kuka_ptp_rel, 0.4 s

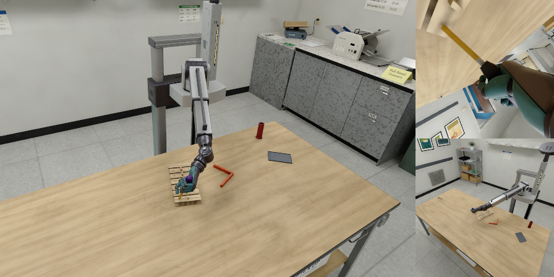R joints 25 76 237 -74 -37 -31, 748 -498 926, -9 -100 -2, 83 -6 -55, 0, tips 35 65 102, 19 31 74, 5 29 74, -8 26 68, -20 28 66. Torso joints 675. Base. Camera 1592 -908 1815, -69 47 -55, 52 85 6

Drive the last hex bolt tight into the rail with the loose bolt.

PTP_REL {A1 -0.58, A2 0.48, A3 8.9, A4 2.51, A5 -1.82, A6 -5.17}
SET_thumb({thumb_x 1.6, thumb_y -1.7, thumb_z 0.7})
